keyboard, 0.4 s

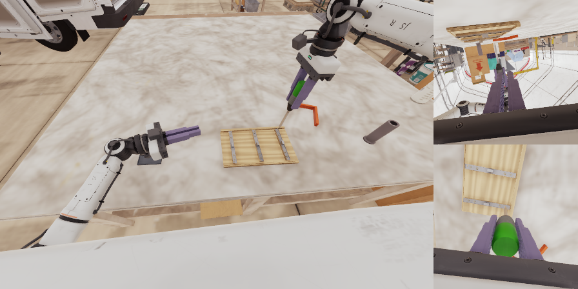R 279 346 429, -2 100 0, -9 0 100, 37. L -74 410 344, 93 7 36, -36 -1 93, 8. Base. Camera 535, 0 82 57, 100 0 0

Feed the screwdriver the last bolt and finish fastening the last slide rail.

R> d1 f4 x10
